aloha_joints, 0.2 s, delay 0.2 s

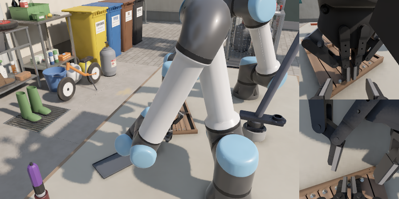R joints 49 29 100 130 90 -47, 359 134 811, 1 1 -100, 99 10 1, 5. L joints -19 16 141 101 36 29, 371 179 811, -19 -92 -34, -98 20 0, 54. Camera 72 1046 1454, 34 -82 -47, -93 -38 -2
[-0.334, 0.274, 2.453, 1.768, 0.631, 0.514, 0.64, 0.860, 0.503, 1.746, 2.268, 1.568, -0.814, 0.06]

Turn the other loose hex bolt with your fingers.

[-0.334, 0.275, 2.453, 1.769, 0.631, 0.514, 0.64, 0.856, 0.531, 1.764, 2.302, 1.565, -0.821, 0.00]
